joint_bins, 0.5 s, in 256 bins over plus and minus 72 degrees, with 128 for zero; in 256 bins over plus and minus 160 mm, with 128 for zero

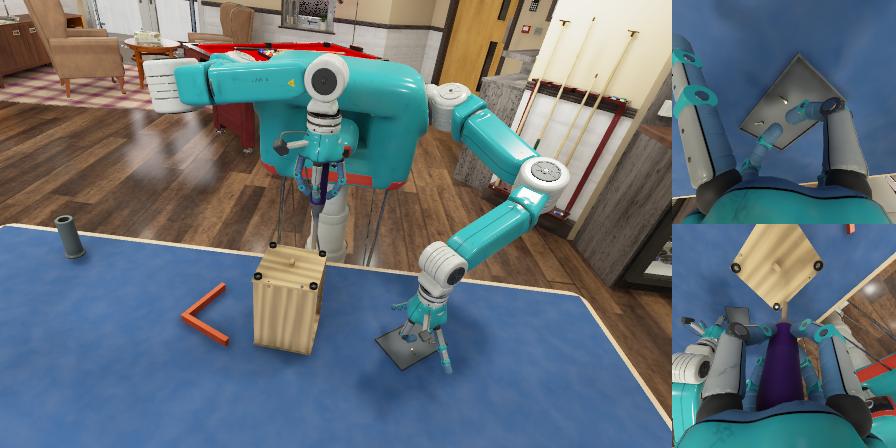R joints 95 28 -62 95 97 -100 -90, 400 -13 342, 2 1 -100, -100 5 -2, 25, tips 0 -20 123, 18 0 123, 0 19 122, -19 0 123. L joints 66 49 -83 89 -102 69 -2, 475 242 51, 0 0 -100, 54 -84 0, 10, tips 0 12 111, 97 0 108, 0 -11 111, -92 0 112. Torso joints 477. Base. Camera 1038 39 695, -83 -1 -55, -9 99 11

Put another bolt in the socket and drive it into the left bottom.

129 129 126 128 128 130 128 20 128 128 128 128 128 128 128 128 128 128 128 128 128 128 128 128 128 128 128 20 128 128 128 128 128 128 128 128 128 128 128 128 125 128 128 128
